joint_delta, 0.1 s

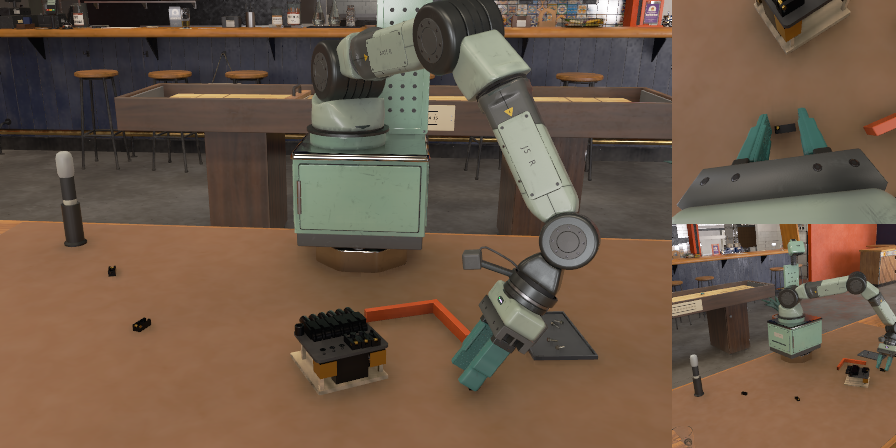R joints -29 72 10 76 -46 60 -30, 477 177 24, 7 -54 -84, -99 -12 0, 39. Camera 1282 79 502, -94 -10 -32, -10 99 0

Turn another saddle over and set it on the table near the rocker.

R609447561598518337453500
